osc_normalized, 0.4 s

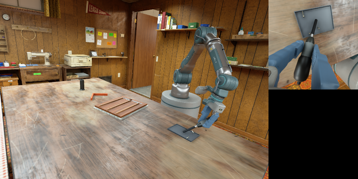R 385 373 829, 9 -27 -96, -52 -83 19, 30. Base. Camera 1193 682 1213, -64 -71 -28, -75 66 7

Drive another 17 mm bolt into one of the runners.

[0.002, 0.002, -0.003, -0.055, 0.052, 0.034, 0.52, 0.000, 0.000, 0.000]
